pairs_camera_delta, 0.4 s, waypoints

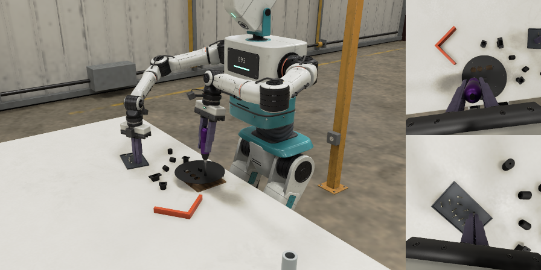R -279 109 1697, 2 93 38, 86 18 -48, 2. L 6 45 1464, -13 95 28, -57 -30 77, 33. Base. Camera 751, -2 -93 -38

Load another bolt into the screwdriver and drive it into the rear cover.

R: position x=+19 y=-19 z=-11 rotation rx=-6.9 ry=+13.3 rz=+2.1 grip=-2 | L: position x=+1 y=+2 z=+1 rotation rx=+0.2 ry=+0.1 rz=-0.1 grip=-10 | base forward=+0 left=+0 turn_left=+0.0
